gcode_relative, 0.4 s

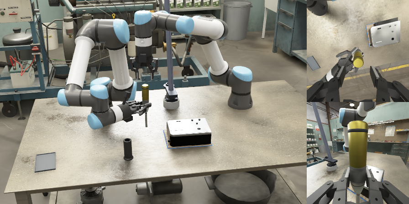R 445 -210 239, -50 87 -1, 87 50 -1, 33. L 441 -204 387, 0 0 -100, 26 97 0, 58. Camera 2127 -376 1045, -90 11 -43, 14 99 -3

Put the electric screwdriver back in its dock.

T1 G91 G1 X4.0 Y-3.0 Z1.7 A0.1 B-0.1 C-0.7 S23.0
T2 G91 G1 X0.0 Y0.0 Z0.3
